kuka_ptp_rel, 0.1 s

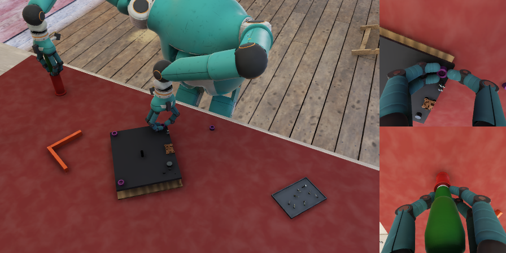R joints 87 122 -68 112 109 -76 -76, 385 -497 121, 1 0 -100, 1 100 0, 17, tips 0 -19 145, 12 19 146, -12 12 146. L joints 134 47 -102 121 -88 64 -112, 410 26 53, 10 -2 -99, -84 53 -10, 11, tips 0 16 129, 12 -12 131, -12 -13 130. Torso joints 363. Base. Camera 1147 494 918, -64 -31 -70, -44 90 1

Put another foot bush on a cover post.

R: GRIP(2.8)
L: GRIP(15.7)
L: SET_thumb({thumb_x 0.0, thumb_y 2.1, thumb_z 0.2})
L: SET_index({index_x 0.0, index_y -2.0, index_z 0.0})
L: SET_middle({middle_x 0.0, middle_y -2.0, middle_z 0.0})
